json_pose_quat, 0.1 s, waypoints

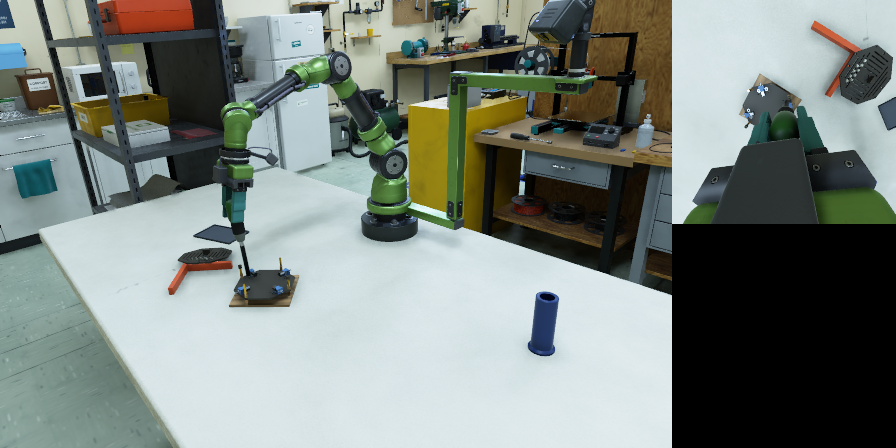R 491 -16 194, 19 -1 -98, -4 -100 0, 37. Camera 946 965 590, -56 -73 -38, -77 63 -6
{"arm": {"position": [0.491, -0.016, 0.194], "rotation": [0.002, 0.995, -0.018, 0.096], "gripper": 0.037}}

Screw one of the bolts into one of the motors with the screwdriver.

{"arm": {"position": [0.491, -0.016, 0.193], "rotation": [0.001, 0.995, -0.024, 0.097], "gripper": 0.000}}
